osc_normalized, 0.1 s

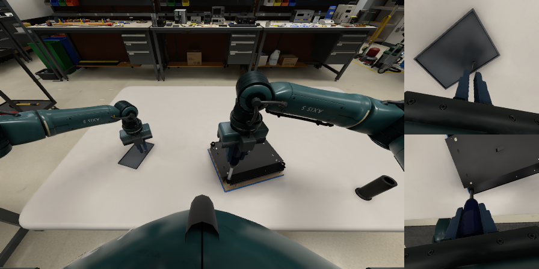R 364 -98 957, 0 0 -100, 17 -99 0, 29. L 518 263 800, 0 0 -100, 41 -91 0, 10. Base. Head 0 45. Camera 110 0 1302, 71 0 -71, 0 -100 0

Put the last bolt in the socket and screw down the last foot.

[0.000, 0.000, 0.000, 0.000, 0.000, 0.000, 1.00, 0.004, 0.000, 0.002, 0.000, 0.000, 0.000, 0.72, 0.000, 0.000, 0.000, 0.000, 0.000]
